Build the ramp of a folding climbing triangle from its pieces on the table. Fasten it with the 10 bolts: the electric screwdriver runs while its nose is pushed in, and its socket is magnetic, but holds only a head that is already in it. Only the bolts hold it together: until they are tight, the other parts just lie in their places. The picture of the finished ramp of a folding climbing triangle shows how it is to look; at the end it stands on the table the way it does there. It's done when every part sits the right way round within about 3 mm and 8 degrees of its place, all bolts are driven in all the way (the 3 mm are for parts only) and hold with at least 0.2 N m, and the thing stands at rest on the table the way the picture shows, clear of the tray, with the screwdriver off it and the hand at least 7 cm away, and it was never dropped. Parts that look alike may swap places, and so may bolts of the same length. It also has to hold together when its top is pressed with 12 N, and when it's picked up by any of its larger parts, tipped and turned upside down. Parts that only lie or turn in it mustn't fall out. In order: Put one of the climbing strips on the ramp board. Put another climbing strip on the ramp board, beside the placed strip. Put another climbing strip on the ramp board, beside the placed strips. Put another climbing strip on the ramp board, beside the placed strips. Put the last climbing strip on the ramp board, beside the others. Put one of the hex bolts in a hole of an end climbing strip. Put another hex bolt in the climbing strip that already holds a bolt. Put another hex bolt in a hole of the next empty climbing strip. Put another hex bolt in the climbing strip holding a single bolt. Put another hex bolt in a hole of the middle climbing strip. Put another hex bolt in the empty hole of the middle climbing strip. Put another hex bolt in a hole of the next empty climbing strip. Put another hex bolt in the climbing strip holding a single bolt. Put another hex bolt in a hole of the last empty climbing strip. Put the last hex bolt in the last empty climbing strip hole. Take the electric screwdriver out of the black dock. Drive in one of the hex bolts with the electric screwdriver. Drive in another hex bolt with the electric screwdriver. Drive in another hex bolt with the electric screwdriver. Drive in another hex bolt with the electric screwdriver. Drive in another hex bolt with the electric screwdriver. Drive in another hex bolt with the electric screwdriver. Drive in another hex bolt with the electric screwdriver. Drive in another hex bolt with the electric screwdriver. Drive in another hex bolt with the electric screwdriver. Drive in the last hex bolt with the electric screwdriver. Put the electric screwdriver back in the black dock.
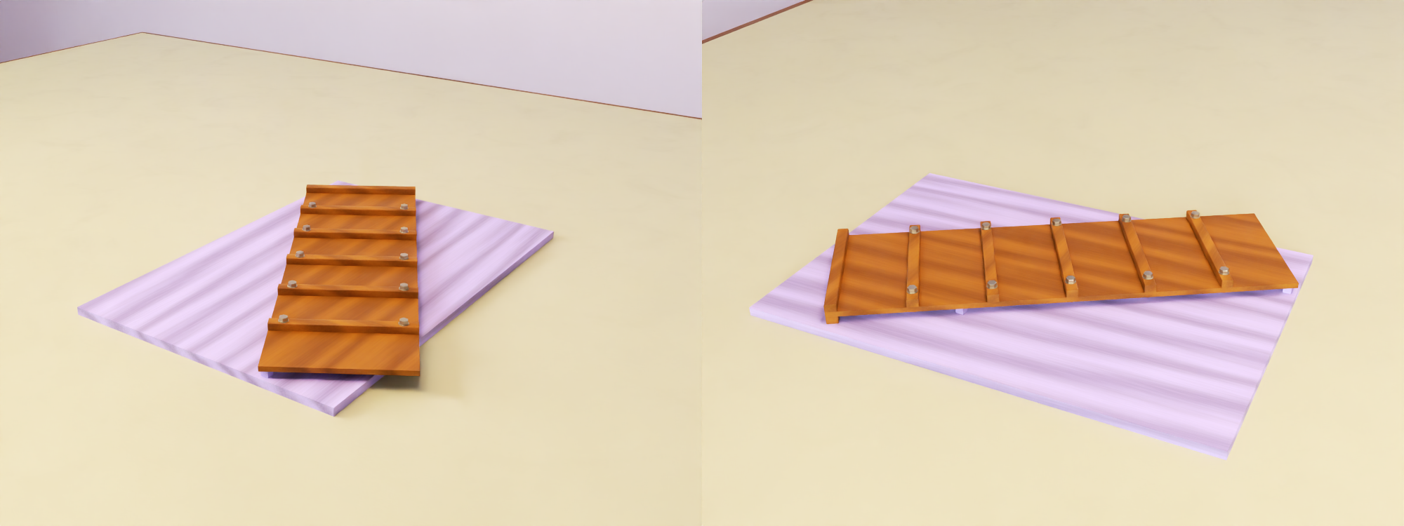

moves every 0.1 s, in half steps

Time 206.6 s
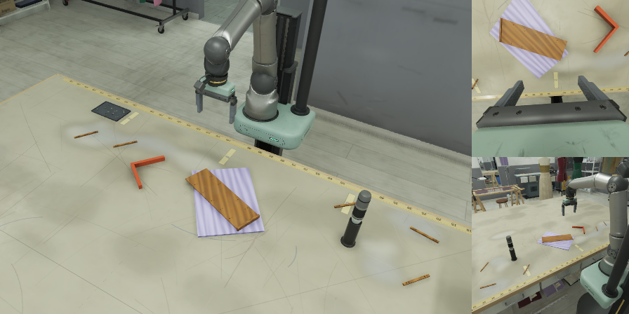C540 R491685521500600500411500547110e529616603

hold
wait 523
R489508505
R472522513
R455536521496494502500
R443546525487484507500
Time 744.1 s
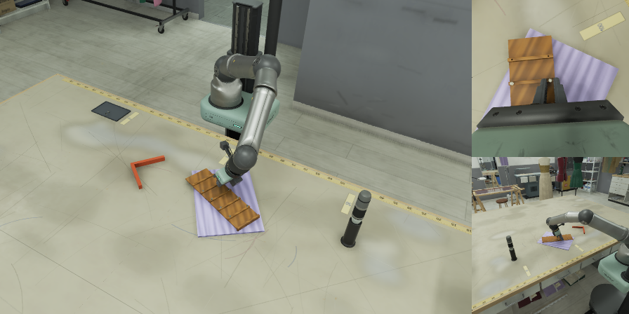C540 R497752511469587538577499564013e534665570

hold
hold
hold
hold
hold
hold
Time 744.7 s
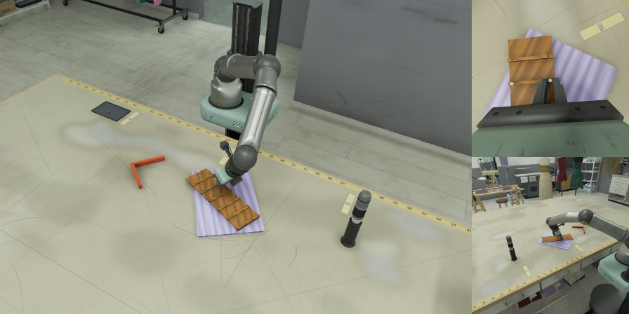C540 R497752511469587538577499564013e534665569

hold
hold
hold
hold
hold
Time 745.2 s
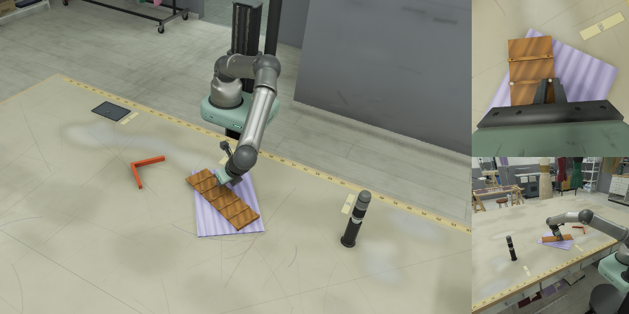C540 R497752511469587538577499564013e534665570

hold
hold
hold
hold
hold
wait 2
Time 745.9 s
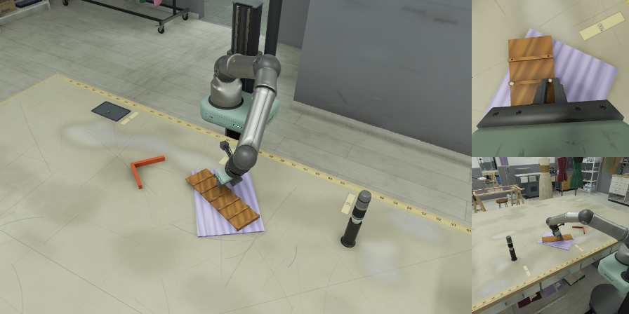C540 R497752511469587538577499564013e534665570

hold
hold
hold
hold
hold
hold
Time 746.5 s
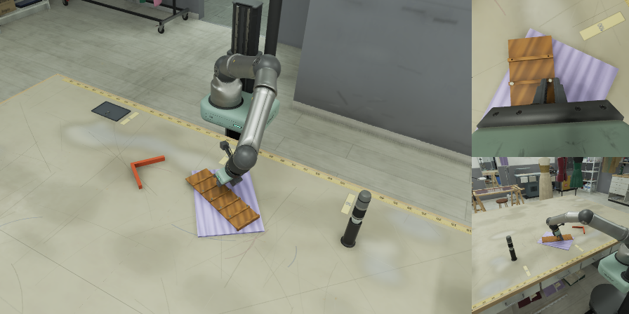C540 R497752511469587538577499564013e534665570

hold
hold
hold
hold
hold
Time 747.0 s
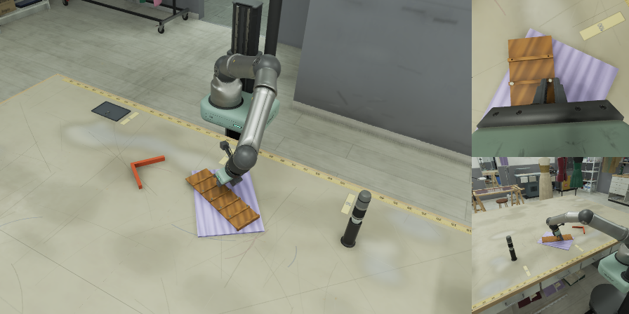C540 R497752511469587538577499564013e534665570

hold
hold
hold
hold
hold
